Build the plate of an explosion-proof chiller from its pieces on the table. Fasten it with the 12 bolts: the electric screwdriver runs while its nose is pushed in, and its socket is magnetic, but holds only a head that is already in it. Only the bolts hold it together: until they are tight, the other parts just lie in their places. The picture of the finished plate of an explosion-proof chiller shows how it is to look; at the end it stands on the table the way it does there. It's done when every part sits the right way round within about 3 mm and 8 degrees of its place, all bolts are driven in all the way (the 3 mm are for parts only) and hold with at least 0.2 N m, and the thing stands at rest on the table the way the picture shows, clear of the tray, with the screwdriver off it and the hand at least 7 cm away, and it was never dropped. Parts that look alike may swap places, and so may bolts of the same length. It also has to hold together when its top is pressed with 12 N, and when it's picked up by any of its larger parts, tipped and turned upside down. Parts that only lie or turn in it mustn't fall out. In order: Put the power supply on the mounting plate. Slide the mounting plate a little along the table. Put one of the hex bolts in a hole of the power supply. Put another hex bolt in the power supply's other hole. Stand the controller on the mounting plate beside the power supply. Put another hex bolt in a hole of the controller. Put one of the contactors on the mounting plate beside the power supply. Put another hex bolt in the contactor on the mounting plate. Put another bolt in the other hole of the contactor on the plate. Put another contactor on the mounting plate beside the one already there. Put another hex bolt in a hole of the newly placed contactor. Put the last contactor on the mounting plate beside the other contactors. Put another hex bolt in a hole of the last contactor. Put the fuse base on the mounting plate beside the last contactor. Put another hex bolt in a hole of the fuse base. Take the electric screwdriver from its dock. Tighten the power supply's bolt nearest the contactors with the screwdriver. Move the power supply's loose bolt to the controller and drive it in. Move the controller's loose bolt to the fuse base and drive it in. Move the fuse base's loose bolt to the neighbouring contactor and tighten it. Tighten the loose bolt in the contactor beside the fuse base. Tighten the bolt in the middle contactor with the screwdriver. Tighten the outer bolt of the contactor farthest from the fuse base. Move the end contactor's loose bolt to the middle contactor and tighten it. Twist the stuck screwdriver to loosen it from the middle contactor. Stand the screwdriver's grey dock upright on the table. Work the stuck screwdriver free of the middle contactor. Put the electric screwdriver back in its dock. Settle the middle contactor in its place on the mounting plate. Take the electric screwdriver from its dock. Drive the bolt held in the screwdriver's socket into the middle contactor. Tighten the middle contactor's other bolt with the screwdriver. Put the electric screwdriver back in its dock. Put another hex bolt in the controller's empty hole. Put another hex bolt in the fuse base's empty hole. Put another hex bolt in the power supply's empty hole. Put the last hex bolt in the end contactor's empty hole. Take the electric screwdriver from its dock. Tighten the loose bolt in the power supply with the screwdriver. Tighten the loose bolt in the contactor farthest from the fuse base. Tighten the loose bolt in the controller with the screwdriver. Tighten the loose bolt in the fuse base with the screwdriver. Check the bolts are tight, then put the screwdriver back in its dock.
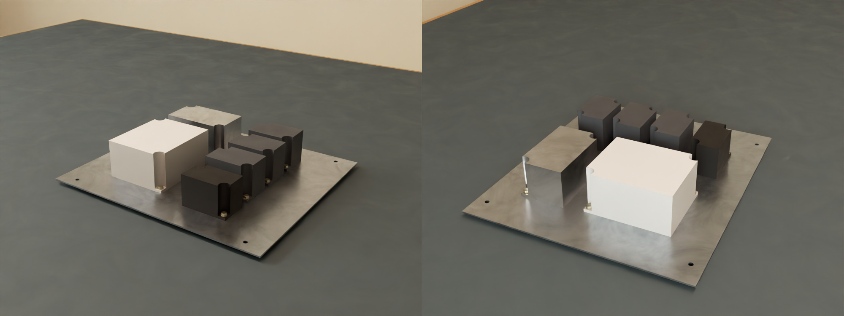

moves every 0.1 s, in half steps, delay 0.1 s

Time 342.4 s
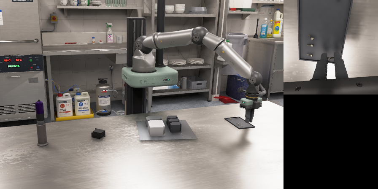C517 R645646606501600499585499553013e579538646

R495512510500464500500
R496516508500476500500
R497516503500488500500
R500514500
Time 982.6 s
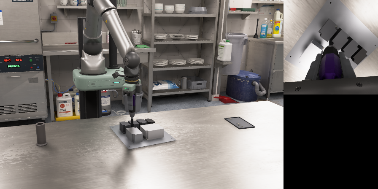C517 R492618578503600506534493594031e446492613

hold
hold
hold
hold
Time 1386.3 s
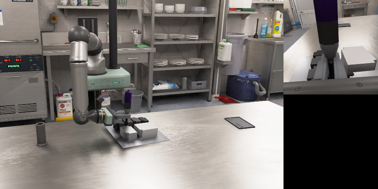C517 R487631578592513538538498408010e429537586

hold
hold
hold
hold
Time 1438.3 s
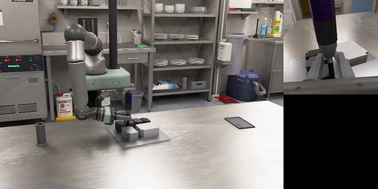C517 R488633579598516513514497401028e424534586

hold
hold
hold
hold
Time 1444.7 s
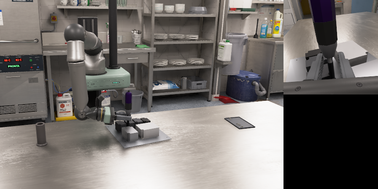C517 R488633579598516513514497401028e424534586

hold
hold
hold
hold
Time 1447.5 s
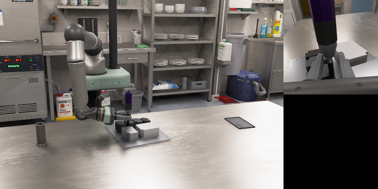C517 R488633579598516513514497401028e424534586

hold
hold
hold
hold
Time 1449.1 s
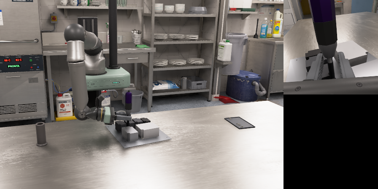C517 R488633579598516513514497401028e424534586

hold
hold
hold
hold
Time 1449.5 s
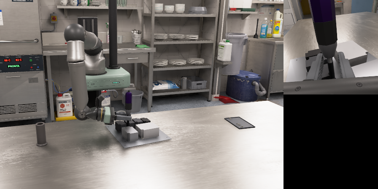C517 R488633579598516513514497401028e424534586

hold
hold
hold
hold
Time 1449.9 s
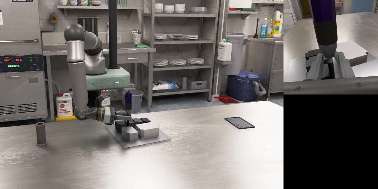C517 R488633579598516513514497401028e424534586

hold
hold
hold
hold
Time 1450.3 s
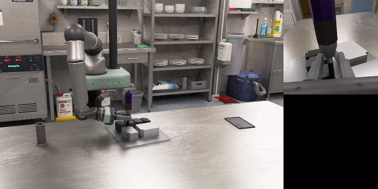C517 R488633579598516513514497401028e424534586

hold
hold
hold
hold
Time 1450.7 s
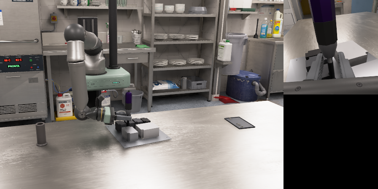C517 R488633579598516513514497401028e424534586

hold
hold
hold
hold
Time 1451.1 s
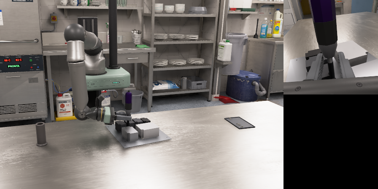C517 R488633579598516513514497401028e424534586

hold
hold
hold
hold
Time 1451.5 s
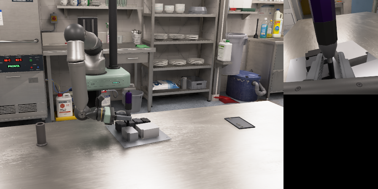C517 R488633579598516513514497401028e424534586

hold
hold
hold
hold
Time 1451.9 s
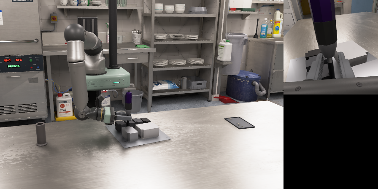C517 R488633579598516513514497401028e424534586

hold
hold
hold
hold
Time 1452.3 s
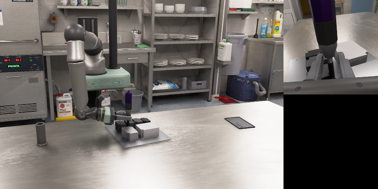C517 R488633579598516513514497401028e424534586

hold
hold
hold
hold
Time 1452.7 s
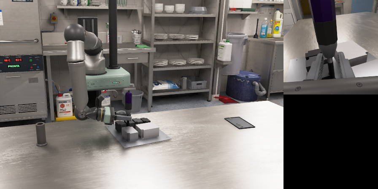C517 R488633579598516513514497401028e424534586

hold
R502500499500502500500
R502500499500504500500
R503500497500508500500
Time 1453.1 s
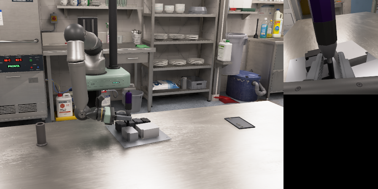C517 R489633579598516512513497401028e424534586

R505498496500512500500
R506498498498514501500
R507500496500516503500
R506500495501516502500
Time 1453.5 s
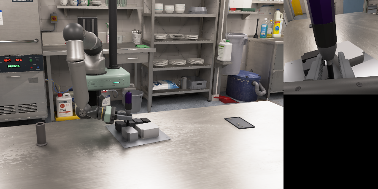C517 R490633578599517503503497400028e423534587

R506498495501516502500
R507498496498516501500
R507498496498516501500
R506498498501516502500
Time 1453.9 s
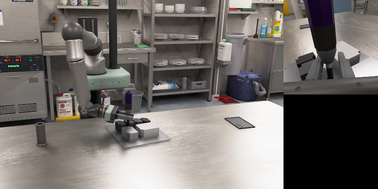C517 R491632577598518490491497400028e422533587

R505498496501516502500
R505498496500514503500
R503500497500512503500
R503500497500510500500
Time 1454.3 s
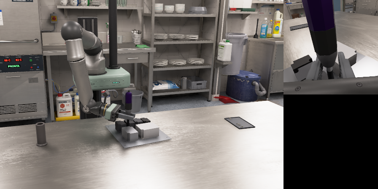C517 R492632577596519479480497402028e421532587

R502500499500506500500
hold
R502500499500502500500
hold
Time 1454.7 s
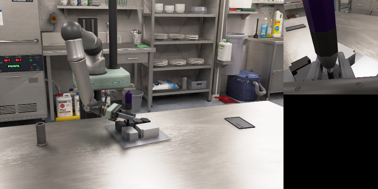C517 R492632576595519475476497403028e421532587

hold
hold
hold
hold
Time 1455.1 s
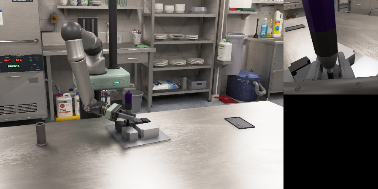C517 R492632576595519475475497403028e420532587

hold
hold
hold
hold
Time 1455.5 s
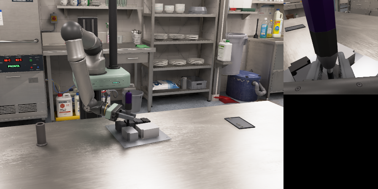C517 R492632576595519475475497403028e421532587

hold
hold
hold
hold
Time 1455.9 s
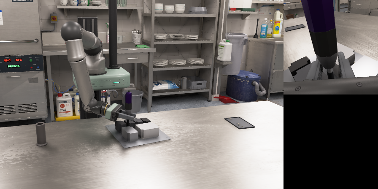C517 R492632576595519475475497403028e421532587

hold
hold
hold
hold
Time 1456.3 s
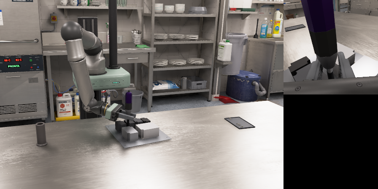C517 R492632576595519475475497403028e421532587

hold
hold
hold
hold
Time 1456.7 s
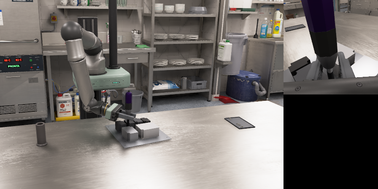C517 R492632576595519475475497403028e421532587

hold
hold
hold
hold
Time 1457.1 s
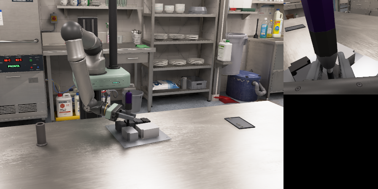C517 R492632576595519475475497403028e421532587

hold
hold
hold
hold
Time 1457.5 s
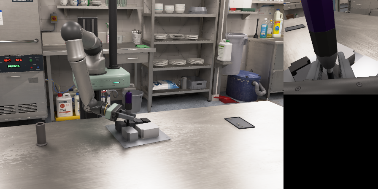C517 R492632576595519475475497403028e421532587

hold
hold
hold
hold
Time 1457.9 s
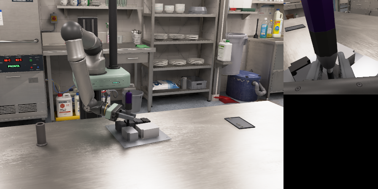C517 R492632576595519475475497403028e421532587

hold
hold
hold
hold
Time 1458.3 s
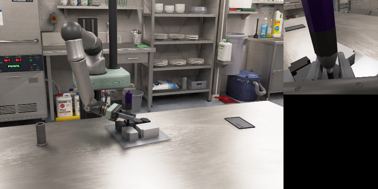C517 R492632576595519475475497403028e421532587

hold
hold
hold
hold
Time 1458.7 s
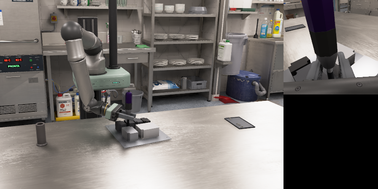C517 R492632576595519475475497403028e421532587

hold
hold
hold
hold
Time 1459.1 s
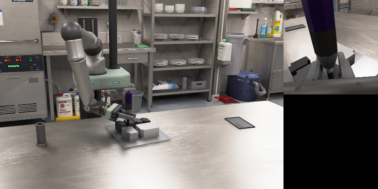C517 R492632576595519475475497403028e421532587

hold
hold
hold
hold
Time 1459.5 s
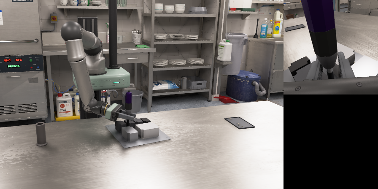C517 R492632576595519475475497403028e421532587

hold
hold
hold
hold
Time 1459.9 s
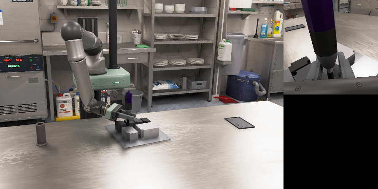C517 R492632576595519475475497403028e421532587

hold
hold
hold
hold
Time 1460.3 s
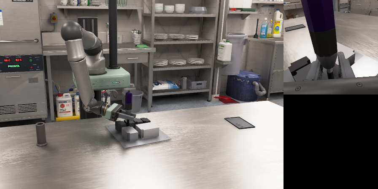C517 R492632576595519475475497403028e421532587

hold
hold
R501500502
R501500504
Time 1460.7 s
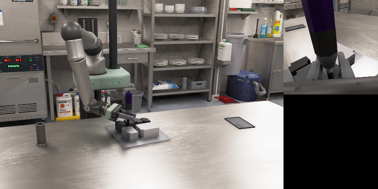C517 R492632576595519475475497403028e421532587

R501502504
hold
R500502500
R500502500
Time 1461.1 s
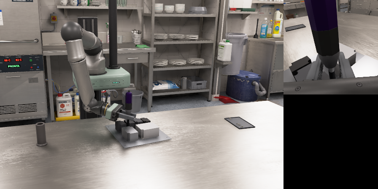C517 R492632577595519475475497403028e421532587

R499502498
R499502498
R500502500
R500502500
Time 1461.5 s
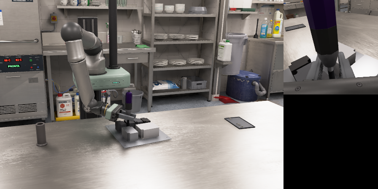C517 R492633577595519475475497403028e421533587

R500502500
hold
R500502500
R500504500
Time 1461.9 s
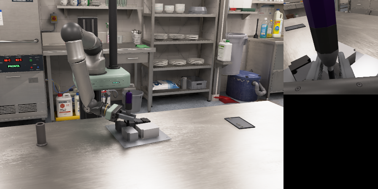C517 R492633577595519475475497403028e421533587

hold
R500502500
R500502500
R501504502
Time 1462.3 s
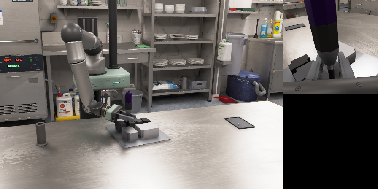C517 R492634577595519475475497403028e421534587

hold
R501504502
R500500500
hold
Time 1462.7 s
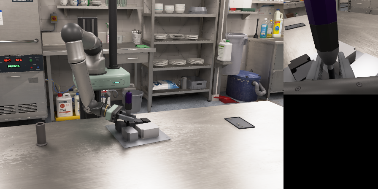C517 R492634577595520475475497403028e421533587

hold
hold
hold
hold
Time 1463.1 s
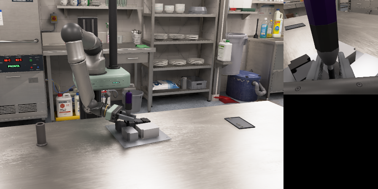C517 R492634577595520475475497403028e421534587

hold
hold
hold
R501500502
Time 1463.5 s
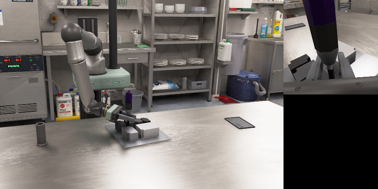C517 R492634577595520475475497403028e421534587

hold
hold
hold
hold
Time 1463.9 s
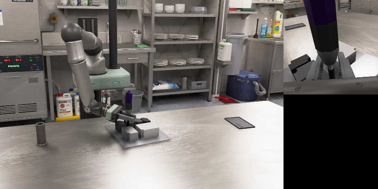C517 R492634577595520475475497403028e421534587

hold
hold
hold
hold
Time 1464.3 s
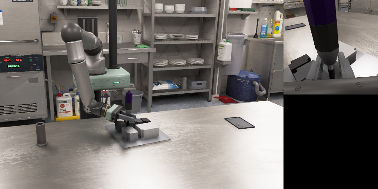C517 R492634577595520475475497403028e421534587

hold
hold
hold
hold
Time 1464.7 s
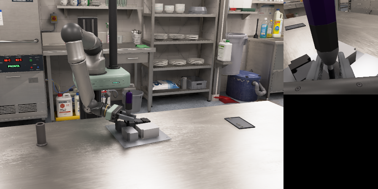C517 R492634577595520475475497403028e421534587

hold
hold
hold
hold
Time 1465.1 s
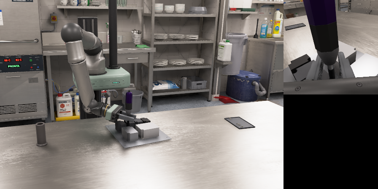C517 R492634577595520475475497403028e421534587

hold
hold
hold
hold
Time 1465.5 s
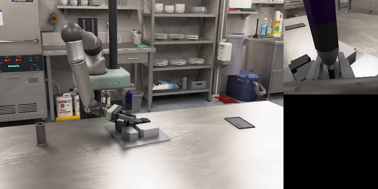C517 R492634577595520475475497403028e421534587

hold
hold
hold
hold
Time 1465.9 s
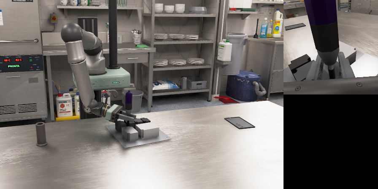C517 R492634577595520475475497403028e421534587

hold
hold
hold
hold
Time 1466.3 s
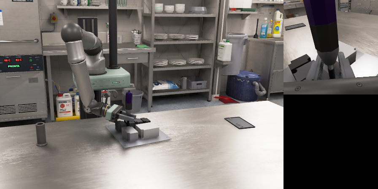C517 R492634577595520475475497403028e421534587

hold
hold
hold
hold
